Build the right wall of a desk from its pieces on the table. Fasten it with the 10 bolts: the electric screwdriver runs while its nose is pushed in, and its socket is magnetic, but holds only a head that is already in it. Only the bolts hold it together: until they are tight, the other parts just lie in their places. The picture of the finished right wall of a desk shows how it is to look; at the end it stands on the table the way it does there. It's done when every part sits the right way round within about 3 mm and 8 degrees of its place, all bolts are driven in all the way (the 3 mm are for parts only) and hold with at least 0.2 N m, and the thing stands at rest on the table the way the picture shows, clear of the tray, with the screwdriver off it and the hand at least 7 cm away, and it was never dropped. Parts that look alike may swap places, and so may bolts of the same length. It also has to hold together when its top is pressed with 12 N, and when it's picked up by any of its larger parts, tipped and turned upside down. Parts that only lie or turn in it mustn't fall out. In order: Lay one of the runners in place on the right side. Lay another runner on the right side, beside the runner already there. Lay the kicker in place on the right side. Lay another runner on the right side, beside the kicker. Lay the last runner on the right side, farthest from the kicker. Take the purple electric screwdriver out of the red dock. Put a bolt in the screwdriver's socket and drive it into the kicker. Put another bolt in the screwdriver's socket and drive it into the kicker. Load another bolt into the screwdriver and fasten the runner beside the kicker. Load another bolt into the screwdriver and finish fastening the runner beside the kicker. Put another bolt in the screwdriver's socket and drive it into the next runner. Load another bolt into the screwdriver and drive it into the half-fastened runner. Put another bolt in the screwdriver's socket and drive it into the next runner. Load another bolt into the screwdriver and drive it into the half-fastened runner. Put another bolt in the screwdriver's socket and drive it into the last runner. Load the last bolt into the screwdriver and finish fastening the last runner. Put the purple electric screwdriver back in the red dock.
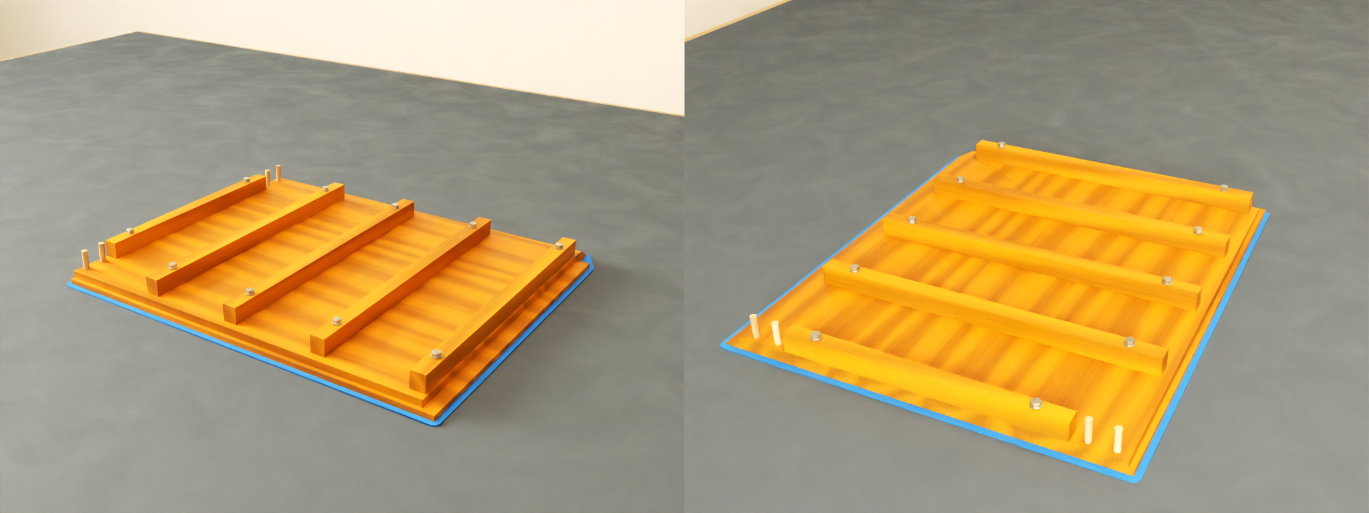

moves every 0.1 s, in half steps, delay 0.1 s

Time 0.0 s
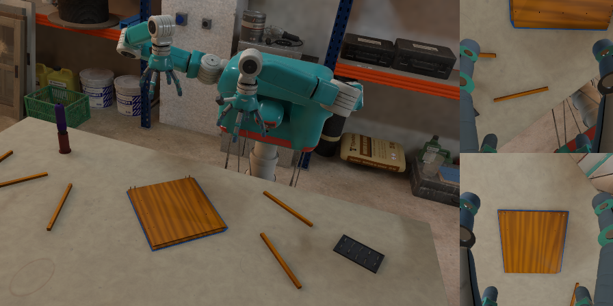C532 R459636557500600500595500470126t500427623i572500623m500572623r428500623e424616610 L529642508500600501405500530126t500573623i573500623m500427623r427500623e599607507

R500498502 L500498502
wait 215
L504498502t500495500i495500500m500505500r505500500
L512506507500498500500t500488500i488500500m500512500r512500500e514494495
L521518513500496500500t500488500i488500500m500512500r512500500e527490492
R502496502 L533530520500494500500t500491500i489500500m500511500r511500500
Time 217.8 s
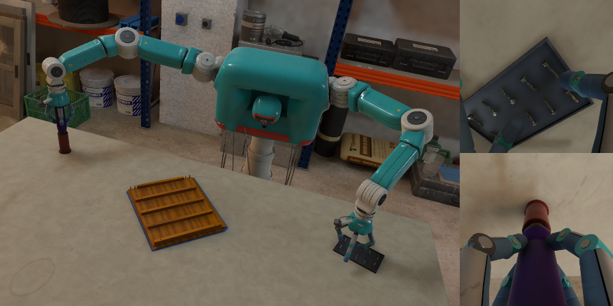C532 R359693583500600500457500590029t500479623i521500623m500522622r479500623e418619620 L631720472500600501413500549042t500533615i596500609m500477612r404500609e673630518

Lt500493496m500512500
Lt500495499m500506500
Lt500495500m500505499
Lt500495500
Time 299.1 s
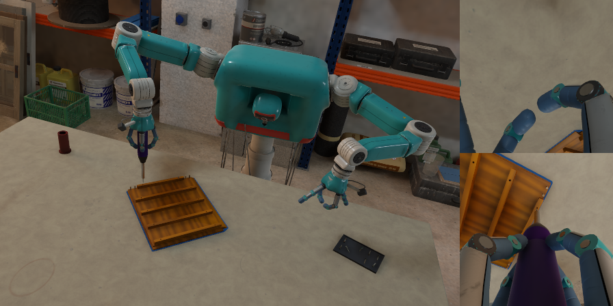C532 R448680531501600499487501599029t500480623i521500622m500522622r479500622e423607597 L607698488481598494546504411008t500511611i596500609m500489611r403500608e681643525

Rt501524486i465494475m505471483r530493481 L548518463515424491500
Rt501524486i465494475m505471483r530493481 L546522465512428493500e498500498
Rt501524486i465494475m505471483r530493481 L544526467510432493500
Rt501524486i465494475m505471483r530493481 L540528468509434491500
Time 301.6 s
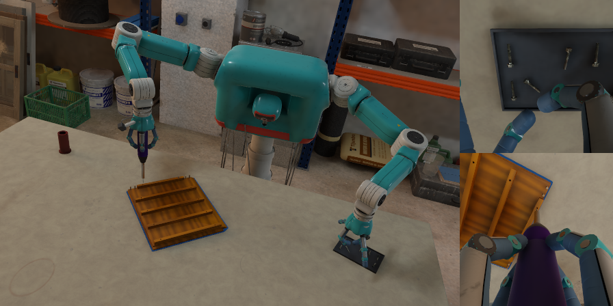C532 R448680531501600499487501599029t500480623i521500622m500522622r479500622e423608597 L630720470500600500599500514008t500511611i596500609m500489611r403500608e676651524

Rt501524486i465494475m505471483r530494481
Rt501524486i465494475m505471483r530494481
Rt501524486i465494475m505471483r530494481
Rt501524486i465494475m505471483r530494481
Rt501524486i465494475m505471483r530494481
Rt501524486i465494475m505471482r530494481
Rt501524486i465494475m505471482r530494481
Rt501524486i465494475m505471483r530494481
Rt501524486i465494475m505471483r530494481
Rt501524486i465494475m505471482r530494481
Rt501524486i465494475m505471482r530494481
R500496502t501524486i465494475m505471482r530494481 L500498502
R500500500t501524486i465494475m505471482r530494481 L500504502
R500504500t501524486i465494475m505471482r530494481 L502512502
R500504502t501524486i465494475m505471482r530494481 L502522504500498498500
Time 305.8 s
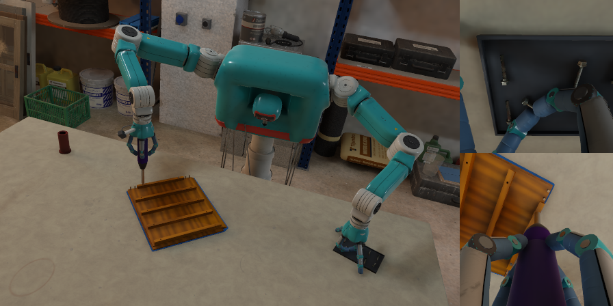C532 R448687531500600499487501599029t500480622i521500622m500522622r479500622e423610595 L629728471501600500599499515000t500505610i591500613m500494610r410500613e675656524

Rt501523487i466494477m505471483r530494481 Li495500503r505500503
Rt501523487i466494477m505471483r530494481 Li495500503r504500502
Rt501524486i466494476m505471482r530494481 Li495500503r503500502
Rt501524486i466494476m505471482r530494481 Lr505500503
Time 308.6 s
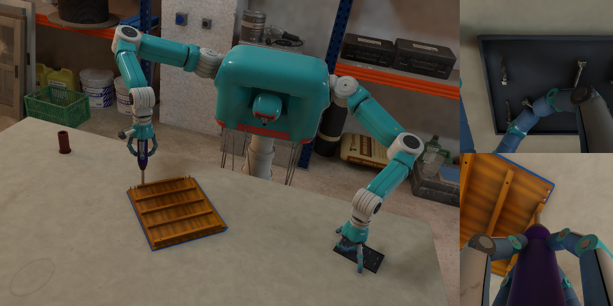C532 R448688530500600499487501599029t500480622i521500622m500522622r479500622e423610595 L629728471501600500599499515000t500505610i588500615m500494610r412500615e675655524

Rt501524486i466495477m505471482r530494481
Rt501524486i466495477m505471482r530494481
Rt501524486i466495477m505471482r530494481
Rt501524486i466495477m505471482r530494481
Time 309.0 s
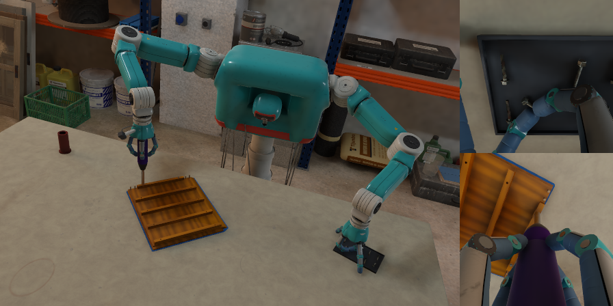C532 R448688531500600499487501599029t500480622i521500622m500522622r479500622e423611594 L629728471501600500599499515000t500505610i588500615m500494610r412500615e675655524

Rt501524486i466495477m505471482r530494481
Rt501524486i466495477m505471482r530494481
Rt501524486i466495477m505471482r530494481
Rt501524486i466495477m505471482r530494481
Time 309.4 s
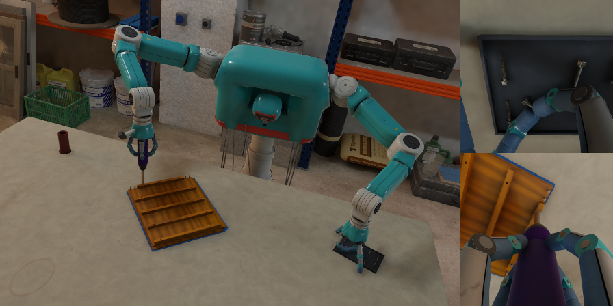C532 R448688531500600499487501599029t500480622i521500622m500522622r479500622e423611594 L629728471501600500599499515000t500505610i588500615m500494610r412500615e675655524

Rt501524486i466495477m505471482r530494481
Rt501524486i466495477m505471482r530494481
Rt501524486i466495477m505471482r530494481 L502496500
Rt501524486i466495477m505471482r530494481 L502488500500500500500
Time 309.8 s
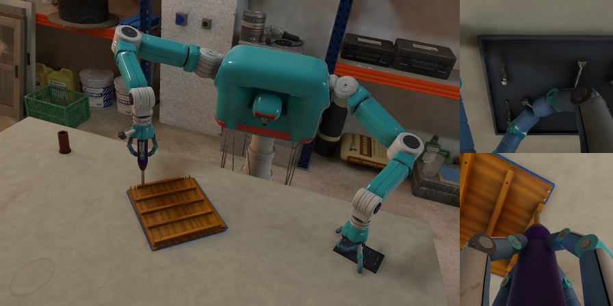C532 R448688530500600499487501599029t500480622i521500622m500522622r479500622e423611594 L630728471501600500599499515000t500505611i587500615m500494611r413500615e675655524

Rt501524486i466495477m505471482r530494481 L498472500500502500500t500497498m500506496
Rt501524486i466495477m505471483r530494481 L490454499500508502500t500496497i497500502r504500503
R498506502t501524486i466495477m505471483r530494481 L470444496498528504500i496500502m500507495r504500503
Rt501524486i466495477m505471482r530494481 L450444493498550508500i495500503r505500503
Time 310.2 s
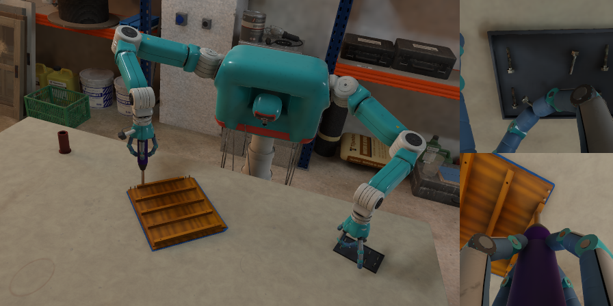C532 R448688530500600499487501599029t500480622i521500622m500522622r479500622e423611594 L627720470499600499600501506000t500505611i583500618m500494611r417500618e675652523

Rt501524486i466495477m505471482r530494481 L436446492495564510500i495500503r505500502
R500504504t501524486i466495477m505471483r531494481 L428444492493574510500i496500502
Rt501524486i466495477m505471483r531494481 L430450496492574507500i496500502r504500502
Rt501524486i466495477m505471482r530494481 L434456502490570507500
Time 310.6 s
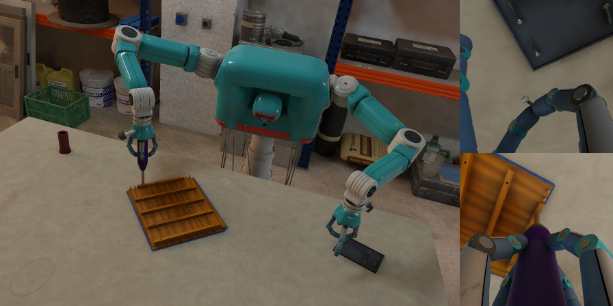C532 R448689531500600499487501599029t500480622i521500622m500522622r479500622e423611595 L612709469492600497589506455000t500505611i578500621m500494611r423500621e670648519

Rt501524486i466495477m505471482r530494481 L437462510487570509500i498500501
Rt501524486i466495477m505471482r531494481 L437464516485574509500
Rt501524486i466495477m505471482r531494481 L437470522481580509500
Rt501524486i466495477m505471482r531494481 L436474528481584509500
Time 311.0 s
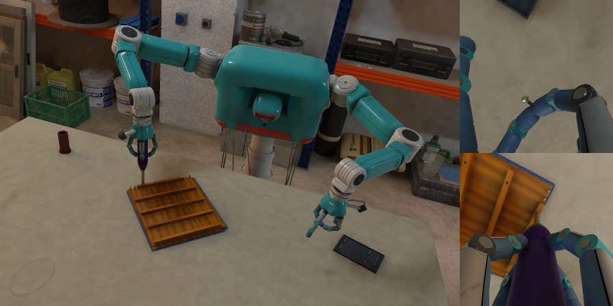C532 R448689530500600499487501599029t500480622i521500622m500522622r479500622e423611595 L598702472482598493551503414000t500505611i576500621m500494611r425500622e667647516

Rt501524486i466495477m505471482r531494481 L438476532480586507500
R498506502t501524486i466495477m505471482r531494481 L438478536477586509500
Rt501524486i466495477m505471483r531494481 L440482538477584509500
R500504504t501524486i466495477m505471483r531494481 L442486538477586509500
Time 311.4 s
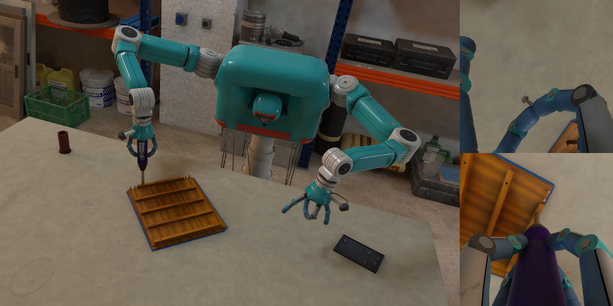C532 R448689530501600499487501599029t500480622i521500622m500522622r479500622e423611594 L584698479472596492489489401000t500505611i576500622m500494611r425500622e664647515

Rt501524486i466495476m505471482r531494480 L443488541474586506500
Rt501523486i466495477m505471482r531494480 L445490543470582506500
Rt501524486i466495477m505471482r531494480 L445490543468580506500
Rt501524486i466495477m505471482r531494481 L447488543466578506500
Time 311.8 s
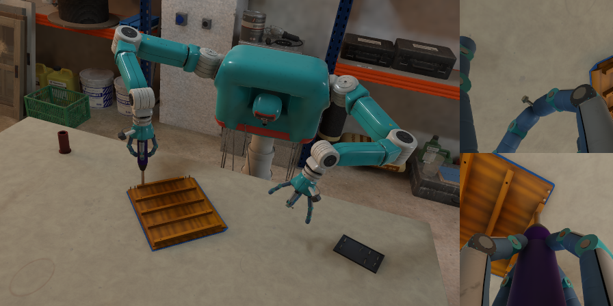C532 R448689531500600499487501599029t500480622i521500622m500522622r479500622e423611595 L572697488463593492435468431000t500505611i576500622m500494611r425500622e660648514

Rt501524486i466495477m505471482r531494481 L449488543462576506500e484494493
Rt501524486i466495477m505471482r531494480 L449490543460576506500
R500506504t501524486i466495477m505471482r531494480 L451494545460574504500
Rt501523486i466495477m505471482r531494480 L453500549460572504500
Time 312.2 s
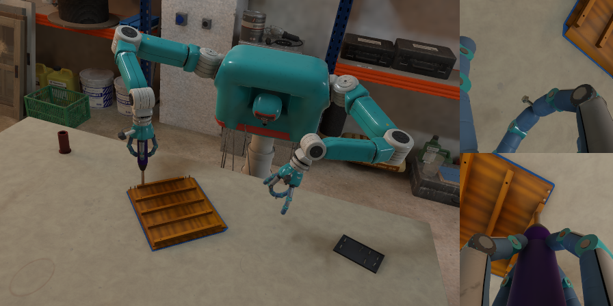C532 R448689531500600499487501599029t500480622i521500622m500522622r479500622e423611595 L561695497455588489412454488000t500505611i576500622m500494611r425500622e656647512

Rt501523486i466495477m505471482r531495480 L455502553458572503500
Rt501524486i466495477m505471482r531495480 L456502555458570503500
Rt501523486i466495477m505471482r531495480 L460506560460566504500
Rt501523487i466495477m505471482r531495481 L466510562462562504500
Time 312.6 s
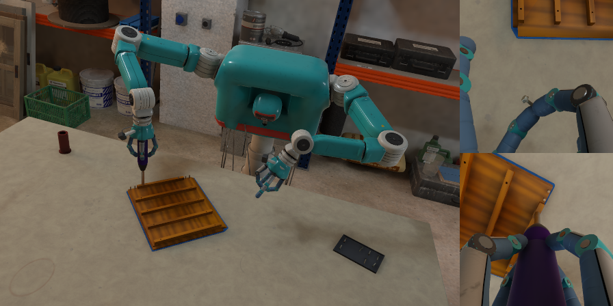C532 R448689531500600499487501599029t500480622i521500622m500522622r479500622e423611595 L551696509447584488423458548000t500505611i576500622m500494611r425500622e652649511

Rt501523487i466495477m505471482r531495481 L472516564464558502500
Rt501523486i466495477m505471482r531495480 L476520565464554502500
Rt501524486i466495477m505471482r531495480 L478524565464550502500e474512496
Rt501523486i466495477m505471482r531495480e502498496 L482526565464548502500
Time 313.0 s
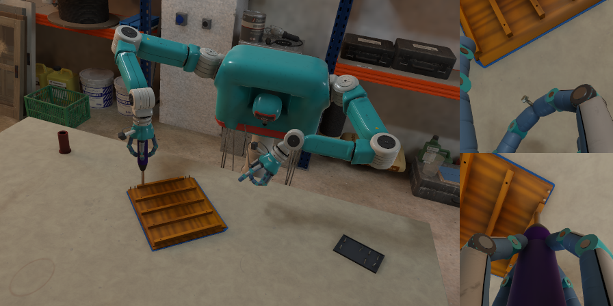C532 R448689531500600499487501599029t500480622i521500622m500522622r479500622e423611595 L545701523441580489451476584000t500505611i576500622m500494611r425500622e646652510

Rt501523487i466495477m505471482r531495481 L484524559466544502500
Rt501523487i466495477m505471482r531495481 L485520553468538502500
Rt501524486i466495477m505471482r531495480 L488516539476526501500
Rt501524486i466495477m505471482r531495480 L493508524486516501500
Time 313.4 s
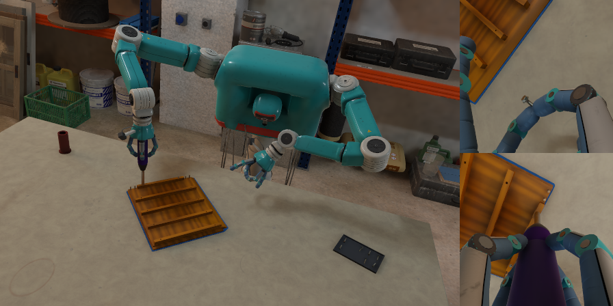C532 R448689531500600499487501599029t500480622i521500622m500522622r479500622e423610594 L542706534437576488477497597000t500505611i576500622m500494611r425500622e641656511

Rt501523487i466495477m505471482r531495481 L497502510
Rt501523487i466495477m505471482r531495480 L500500504498502500500
Rt501523486i466495477m505471482r531495480
Rt501524486i466495477m505471482r531495480
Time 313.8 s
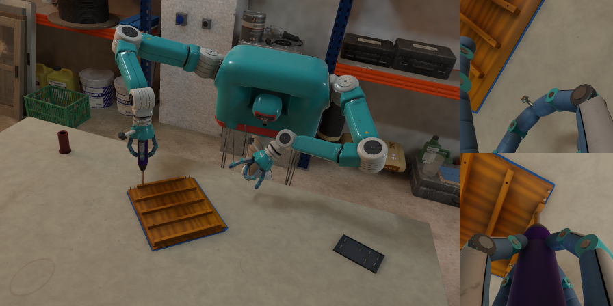C532 R448689531500600499487501599029t500480622i521500622m500522622r479500622e423610594 L541707535436576488481500598000t500505611i576500622m500494611r425500622e640656511

Rt501524486i466495477m505471482r531495480
Ri466495477m505471482r531495480
Rt501523487i466495477m505471482r531495480
Rt501523487i466495477m505471482r531495480
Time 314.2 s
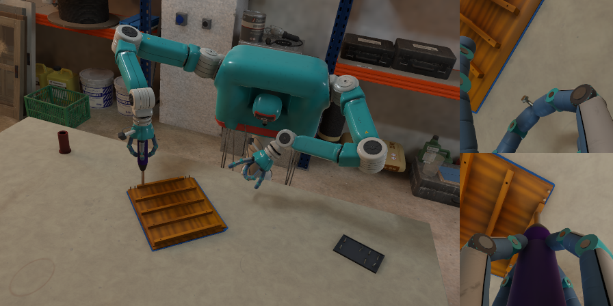C532 R448689531500600499487501599029t500480622i521500622m500522622r479500622e423610594 L541707535436576488481500598000t500505611i576500622m500494611r425500622e640656511

Rt501523486i466495477m505471482r531495480
Rt501524486i466495477m505471482r531495480
Rt501524486i466495477m505471482r531495480
Ri466495477m505471482r531495480
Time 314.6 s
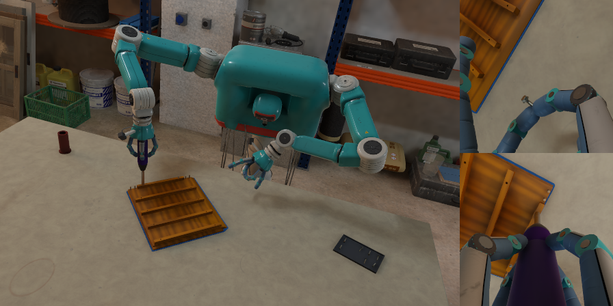C532 R448689531500600499487501599029t500480622i521500622m500522622r479500622e423610594 L541707535436576488481500598000t500505611i576500622m500494611r425500622e640656511

Rt501523487i466495477m505471482r531495480
Rt501523487i466495477m505471482r531495480
Rt501523486i466495477m505471482r531495480
Rt501524486i466495477m505471482r531495480
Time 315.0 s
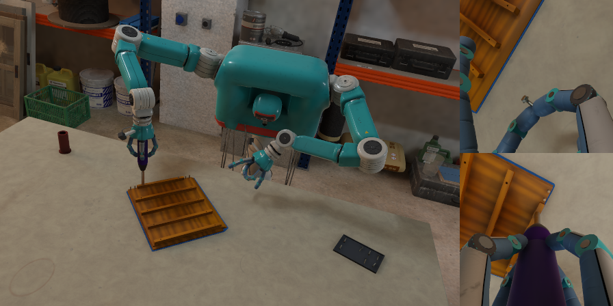C532 R448689531500600499487501599029t500480622i521500622m500522622r479500622e423610594 L541707535436576488481500598000t500505611i576500622m500494611r425500622e640656511

Rt501524486i466495477m505471482r531495480
Ri466495477m505471482r531495480
R500504504t501523487i466495477m505471482r531495480
R500498504t501523487i466495477m505471482r531495480 Lm500507494
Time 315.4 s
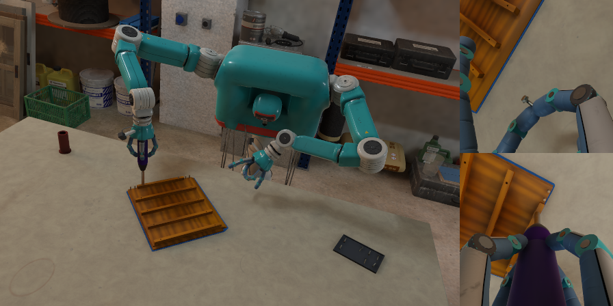C532 R448689531500600499487501599029t500480622i521500622m500522622r479500622e423610594 L541707535436576488481500598000t500505611i576500622m500494611r425500622e640656511

R498488502t501523486i466495477m505471482r531495480
R498472502t501524486i466495477m505471482r531495480 L500496500
R502458502t501524486i466495477m505471482r531495480
R518452495504500492500t501524486i466495476m505471482r531495480
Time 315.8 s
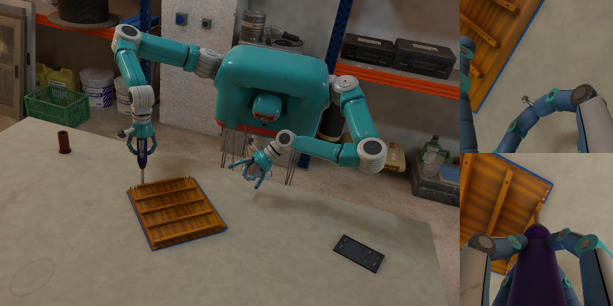C532 R448684531501600499488501599029t500480622i521500622m500522622r479500622e423609596 L541707535436576488481500598000t500505611i576500622m500494611r425500622e640656511

R537464484511500483500t501524486i466495476m505471482r531495480
R556482471518500473500t501524486i466495476m505471482r531495480
R570492464524500465500t501524486i466495476m505471482r531495480
R581496461525500459500t501524486i466495476m505471482r531495480
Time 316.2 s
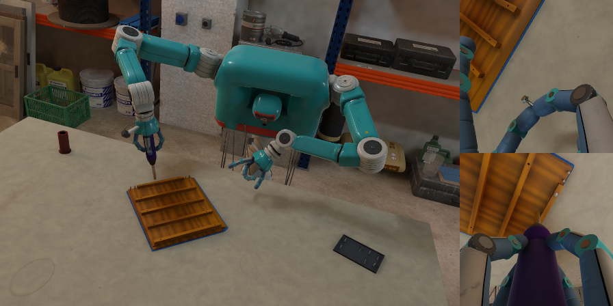C532 R460680526519597512487490599029t500480622i521500622m500522622r479500622e426610585 L541707535436576488481500598000t500505611i576500622m500494611r425500622e640656511

R583496459525500459500t501524486i466495476m505471482r531495480
R583498461524500461500t501524486i466495476m505471482r531495480e537534424
R585498461524500461500t501523486i466495476m505471482r531495480
R582498463524500461500t501523486i466495477m505471482r531495480
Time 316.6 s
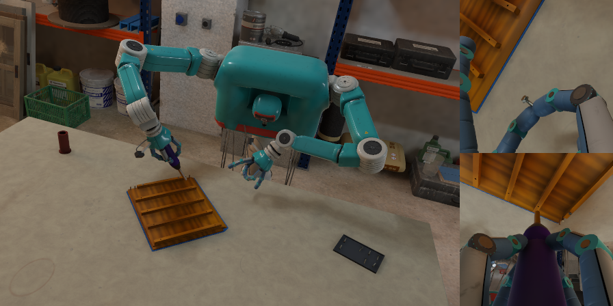C532 R478681517546583530482476595029t500480622i521500622m500522622r479500622e434618569 L541707535436576488481500598000t500505611i576500622m500494611r425500622e640657511

R580498463524500461500t501524486i466495477m505471482r531495480
R578500463524502461500t501524486i466495477m505471482r531495480
R578500465522502461500t501524486i466495477m505471482r531495480
R571504480520500467500t501524486i466495477m505471482r531495480 L500498502
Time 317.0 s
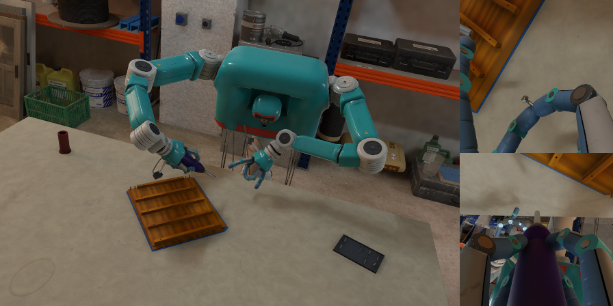C532 R496681509568560543473465590029t500480622i521500622m500522622r479500622e445631555 L541707535436576488481500598000t500505611i576500622m500494611r425500622e640657511

R556506497515500477500t501524486i466495477m505471482r531495480
R539508518509500487500t501524486i466495477m505471482r531495480
R526508532t501523486i466495477m505471482r531495480
R514504529t501523486i466495477m505471482r531495480
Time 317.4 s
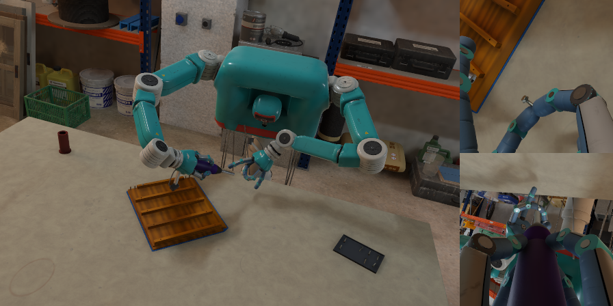C532 R506683511574548547469462587029t500480622i521500622m500522622r479500622e448637553 L541707535436576488481500598000t500505611i576500622m500494611r425500622e640657511

R509500519t501524486i466495477m505471482r531495480
R503498508t501524486i466495477m505471482r531495480
Rt501524486i466495477m505471482r531495480
Rt501524486i466495477m505471482r531495480
Rt501524486i466495477m505471482r530495480
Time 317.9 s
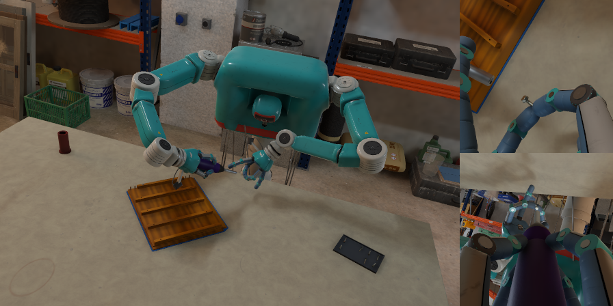C532 R507684514574548547469462587029t500480622i521500622m500522622r479500622e446637555 L541707535436576488481500598000t500505611i576500622m500494611r425500622e640657511

Rt501524486i466495477m505471482r530495480
Rt501524486i466495477m505471482r531495480
Rt501524486i466495477m505471482r530495480
Rt501524486i466495477m505471482r530495480
Rt501524486i466495477m505471482r530495480
Rt501524486i466495477m505471482r530495480
Rt501524486i466495477m505471482r530495480
Rt501524486i466495477m505471482r530495480
Rt501524487i466495477m505471482r530495481
Rt501524487i466495477m505471482r530495481
Rt501524486i466495477m505471482r530495481
Rt501525485i466495477m505471482r530495481
Rt501525485i466495477m505471482r530495481
Rt501525485i466495477m505471482r530495480
Rt501524486i466495477m505471482r530495481
Rt501524486i466495477m505471482r530495481
Rt501525485i466495477m505471482r530495481
Rt501525485i466495477m505471482r530495481
Rt501525485i466495477m505471482r530495481
R502494504500502500500t501524486i466495477m505471482r530495481
R503492508502506504500t501524486i466495477m505471482r530495481
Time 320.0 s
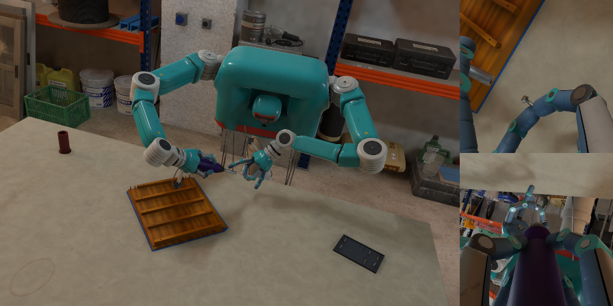C532 R507684514574548547469462587029t500479623i521500622m500522622r479500622e446637555 L541707535436576488481500598000t500505611i576500622m500494611r425500622e640657511

R507490512501510510500t501525485i466495477m505471482r530495481e487476511
R511488519503514514500t501525485i466495477m505471482r530495481
R516488525505518518500t501524485i466495477m505471482r530495481
R516490527507520520500t501524486i466495477m505471482r530495481
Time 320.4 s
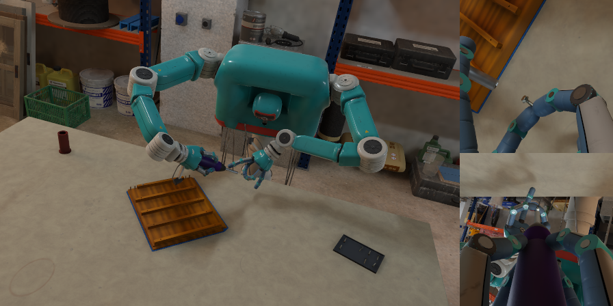C532 R509683517574553542480458589029t500479623i521500622m500522622r479500622e442631558 L541707535436576488481500598000t500505611i576500622m500494611r425500622e640656511

R517484523505520518500t501524486i466495477m505471482r530495481
R515488519503514514500t501524486i466495477m505471482r530495481
R513492515503508508500t501524486i466495477m505471482r530495481
R507498508502504504500t501524486i466495477m505471482r530495481
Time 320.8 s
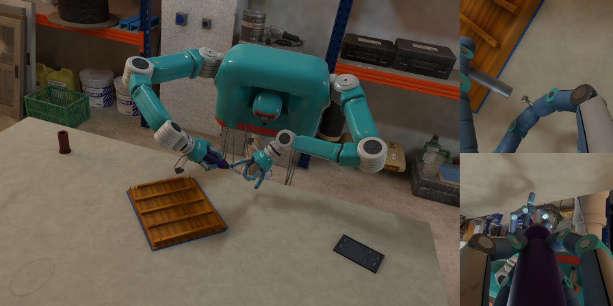C532 R513681521571561535497454589029t500480623i521500622m500522622r479500622e439625561 L541707535436576488481500598000t500505611i576500622m500494611r425500622e640656511

R504498506t501524486i466495477m505471482r530495481 L502494502
Rt501524486i466495477m505471482r530495481 L502494502
Rt501524486i466495477m505471482r530495481
Rt501524486i466495477m505471482r530495481
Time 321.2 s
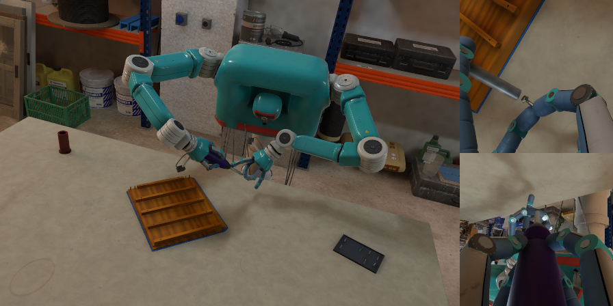C532 R513682522571562534498453588029t500479623i521500622m500522622r479500622e439625562 L541707535436576488481500598000t500505611i576500622m500494611r425500622e640656511

Rt501524486i466495477m505471482r530495481
Rt501524486i466495477m505471482r530495481
Rt501524486i466495477m505471482r530495481 L500496502
Rt501524486i466495477m505471482r530495481
Rt501524486i466495477m505471482r530495481
Rt501524486i466495477m505471482r530495481
Rt501524486i466495477m505471482r530495481
Rt501524486i466495477m505471482r530495481
Rt501524486i466495477m505471482r530495481 Lm500508494
Rt501524486i466495477m505471482r530495481 Lt500496498
Rt501524486i466495477m505471482r530495481
Rt501524486i466495477m505471482r530495481
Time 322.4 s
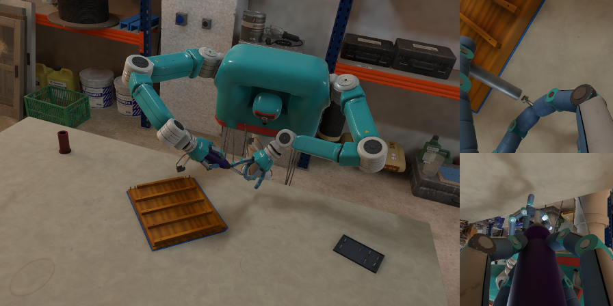C532 R513682522571562534498453588029t500479623i521500622m500522622r479500622e439625562 L541707535436576488481500598000t500505611i576500622m500494611r425500622e640656511

R502494502t501524486i466495477m505471482r530495481
Rt501524486i466495477m505471482r530495481
R502494504t501524486i466495477m505471482r530495481
R504496504t501524486i466495477m505471482r530495481
R504498504t501524486i466495477m505471482r530495481
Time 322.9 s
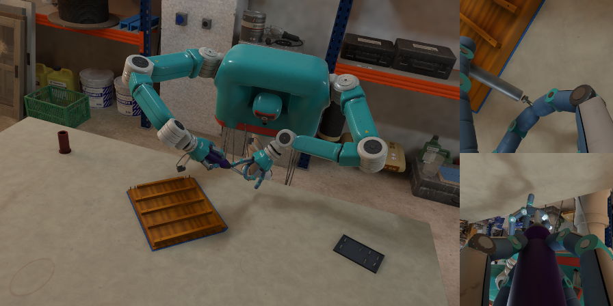C532 R514682522571562534498453588029t500479623i521500622m500522622r479500622e439625562 L541707535436576488481500598000t500505611i576500622m500494611r425500622e640656511

Rt501524486i466495477m505471482r530495481
R502498502t501524486i466495477m505471482r530495481
R504496502t501524486i466495477m505471482r530495481
R502496502494494496500t501524486i466495477m505471482r530495481
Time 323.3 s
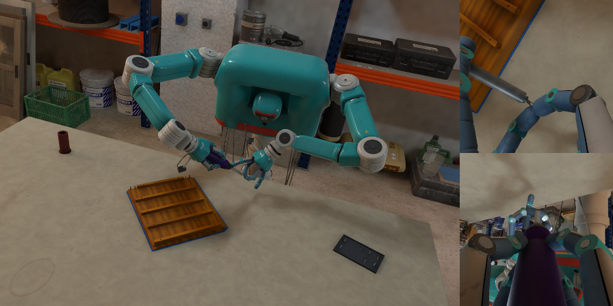C532 R514683522571562534498453588029t500479623i521500622m500522622r479500622e439625561 L541707535436576488481500598000t500505611i576500622m500494611r425500622e640656511

R502496502484486493500t501524486i466495477m505471482r530495481
R502496504494496498500t501524486i466495477m505471482r530495481
R502494504514512507500t501524486i466495477m505471483r530495481
R500494502521518509500t501524486i466495477m505471482r530495481
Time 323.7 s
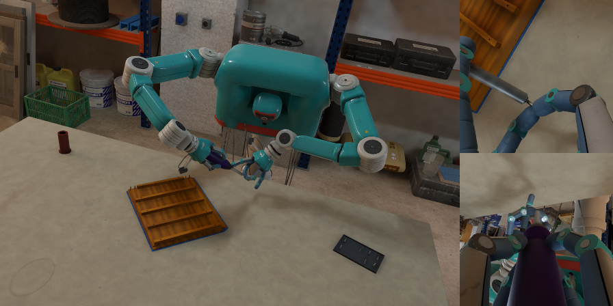C532 R514683522571562534497454589029t500479623i521500622m500522622r479500622e439626561 L541707535436576488481500598000t500505611i576500622m500494611r425500622e640656511

R502496502519516509500t501524486i466495477m505471482r530495481
R502496502506506502500t501524486i466495477m505471482r530495481
R502496502488490495500t501524486i466495477m505471482r530495481
R500496502486488493500t501524486i466495477m505471482r530495481
